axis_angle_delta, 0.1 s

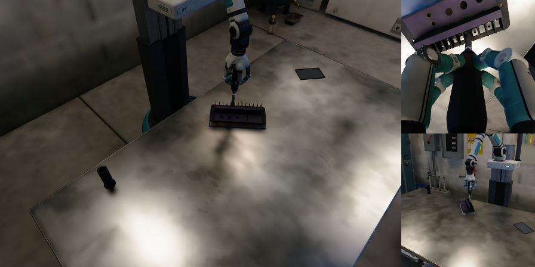R 556 -120 209, 0 0 -100, -81 59 0, 26, tips 0 -20 144, 20 -5 144, 12 17 144, -14 17 144, -21 -8 144. Base. Camera 1103 -917 973, -45 47 -76, 73 69 -1

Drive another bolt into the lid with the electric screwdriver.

position: 0.0 0.0 0.4; rotation: 0.07 0.99 0.07 0.1; gripper: 1.2; thumb: 0.0 2.7 -1.9; index: -3.7 1.1 -3.0; middle: -2.3 -3.1 -3.0; ring: 2.3 -3.1 -2.9; little: 3.6 1.5 -2.9
base: 0.0 0.0 0.0
